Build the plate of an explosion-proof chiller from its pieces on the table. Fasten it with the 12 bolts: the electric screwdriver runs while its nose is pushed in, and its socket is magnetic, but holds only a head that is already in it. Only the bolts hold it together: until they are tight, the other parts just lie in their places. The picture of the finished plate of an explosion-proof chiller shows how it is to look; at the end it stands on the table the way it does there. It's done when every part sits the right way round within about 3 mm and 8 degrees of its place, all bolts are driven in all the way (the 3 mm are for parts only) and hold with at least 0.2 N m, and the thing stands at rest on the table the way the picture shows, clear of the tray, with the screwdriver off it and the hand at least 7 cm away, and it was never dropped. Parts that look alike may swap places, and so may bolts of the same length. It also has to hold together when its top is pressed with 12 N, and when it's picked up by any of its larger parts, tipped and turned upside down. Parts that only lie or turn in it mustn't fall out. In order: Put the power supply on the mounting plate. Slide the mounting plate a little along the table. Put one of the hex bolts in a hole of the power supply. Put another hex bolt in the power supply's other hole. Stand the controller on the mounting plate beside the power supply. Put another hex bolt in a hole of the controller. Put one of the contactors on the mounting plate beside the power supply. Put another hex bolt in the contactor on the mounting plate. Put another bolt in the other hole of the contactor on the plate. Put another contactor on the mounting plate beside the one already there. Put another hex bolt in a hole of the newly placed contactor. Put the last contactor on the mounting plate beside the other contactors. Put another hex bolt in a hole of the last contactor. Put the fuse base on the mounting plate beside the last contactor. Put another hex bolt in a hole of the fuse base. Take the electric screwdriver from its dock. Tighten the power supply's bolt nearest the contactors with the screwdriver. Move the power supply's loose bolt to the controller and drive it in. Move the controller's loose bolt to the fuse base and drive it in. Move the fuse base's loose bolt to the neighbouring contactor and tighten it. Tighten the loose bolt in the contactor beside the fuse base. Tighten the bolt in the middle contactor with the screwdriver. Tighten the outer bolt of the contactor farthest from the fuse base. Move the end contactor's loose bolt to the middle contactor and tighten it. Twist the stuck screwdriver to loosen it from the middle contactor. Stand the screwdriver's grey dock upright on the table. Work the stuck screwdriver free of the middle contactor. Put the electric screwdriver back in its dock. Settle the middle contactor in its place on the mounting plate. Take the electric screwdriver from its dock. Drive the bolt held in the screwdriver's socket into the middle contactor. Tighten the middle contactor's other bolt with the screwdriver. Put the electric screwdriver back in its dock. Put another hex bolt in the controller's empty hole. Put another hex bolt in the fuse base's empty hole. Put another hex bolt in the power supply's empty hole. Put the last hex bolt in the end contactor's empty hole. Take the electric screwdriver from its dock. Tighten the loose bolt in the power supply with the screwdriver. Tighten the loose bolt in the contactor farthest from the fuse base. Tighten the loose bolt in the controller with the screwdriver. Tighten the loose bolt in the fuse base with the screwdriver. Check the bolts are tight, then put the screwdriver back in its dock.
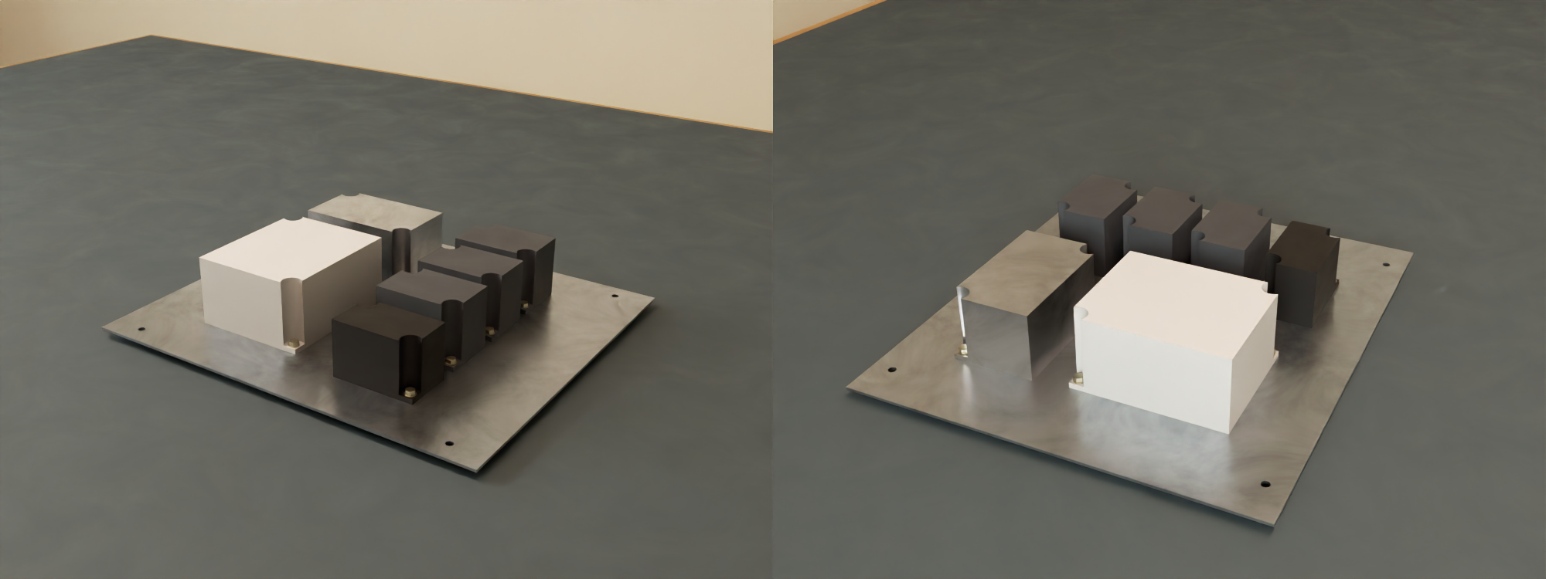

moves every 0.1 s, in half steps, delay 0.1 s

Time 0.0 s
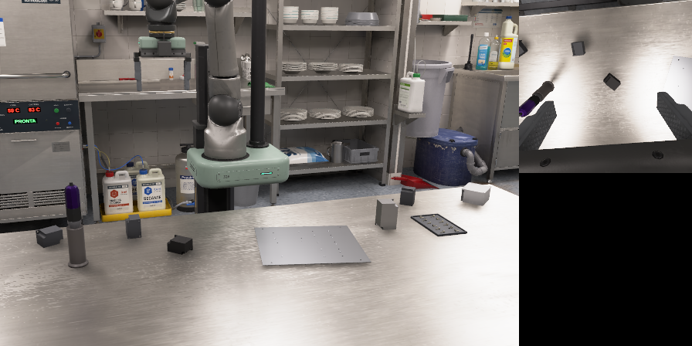C517 R441551592500600499594500534110e468487678

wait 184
R500502500
Re500488500
Re499478498
Re500474497
Re499470496
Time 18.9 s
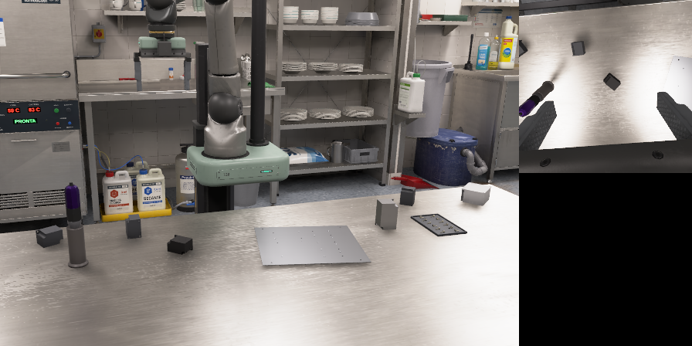C517 R441551592500600499594500534110e468483677

Re499466496
Re498462494
Re498462494
Re499464493
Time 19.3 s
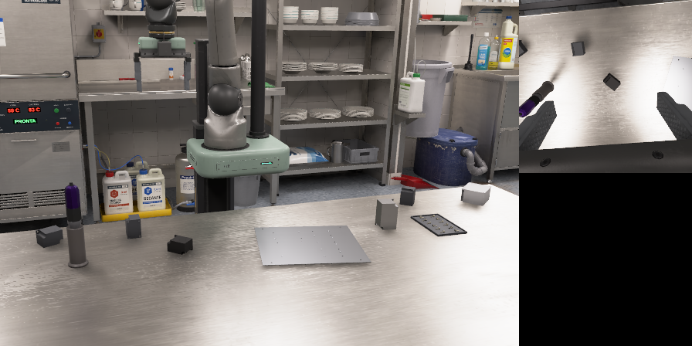C517 R441551592500600499594500534110e468477676

Re499466493
Re498468494
R500498500e498474494
hold
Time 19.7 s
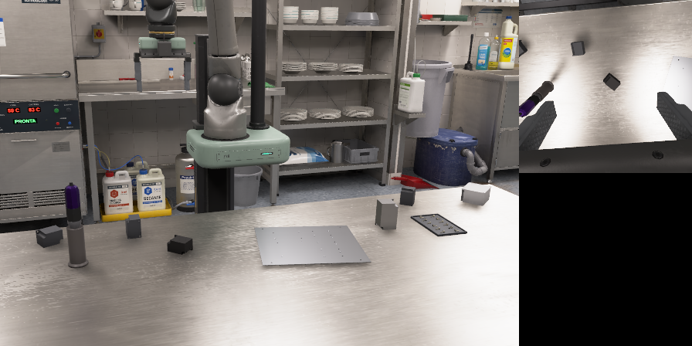C517 R441551592500600499594500534110e467469675

Re500488497
hold
hold
hold
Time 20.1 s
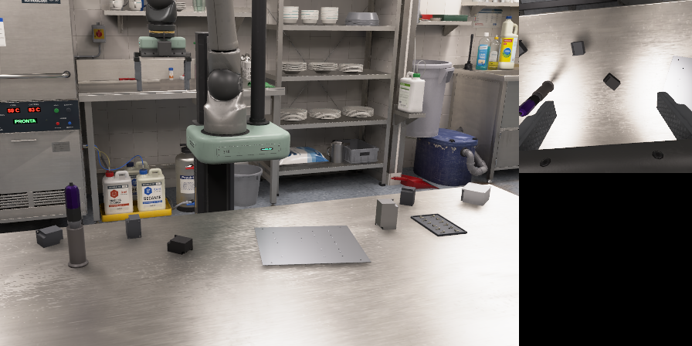C517 R441551592500600499594500534110e467466674

hold
hold
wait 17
R501500502500498500473
R511504501500494500500
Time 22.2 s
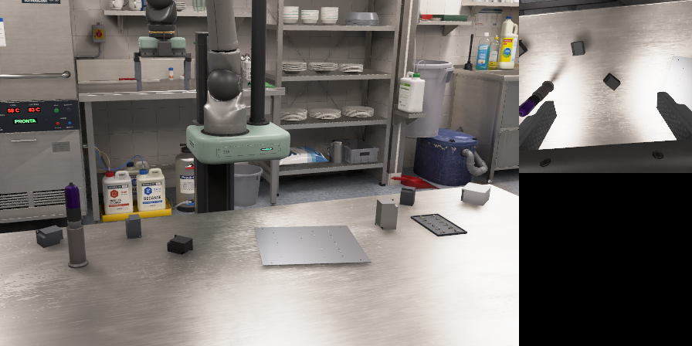C517 R441551592500600499594500534098e467466674

R525510502500488500500
R546518505500476500500
R566524510500464500500
R581532513500456500500
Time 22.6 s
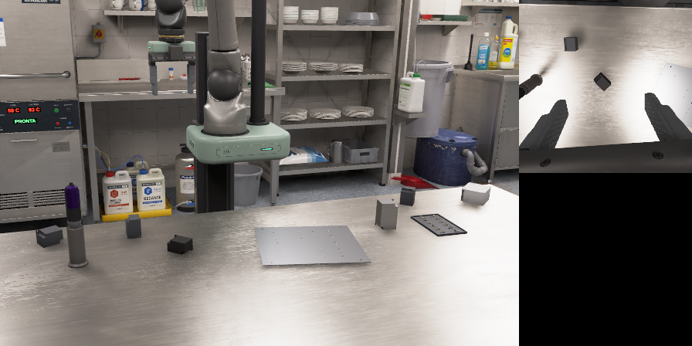C517 R449554593501600499588500547083e468466675

R591538515500452500500
R593540513500450500500
R591538512500450500500
R591536512502450499500
